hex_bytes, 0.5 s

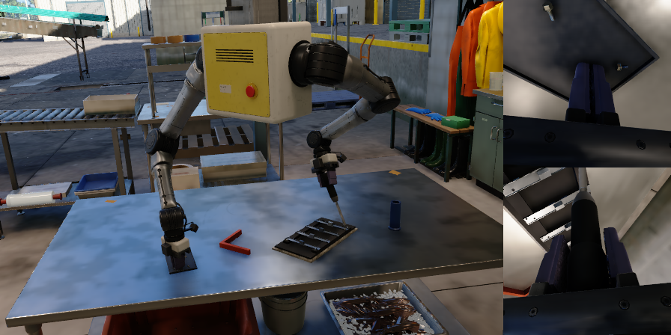R 262 621 1695, 13 86 -49, 68 -44 -59, 34. L -293 803 1446, 4 100 4, 71 0 -70, 2. Base. Camera 819, -2 31 95, 100 5 0

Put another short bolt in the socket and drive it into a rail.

7CF830767825800816FEF8137FA7A7800800800F78800800800
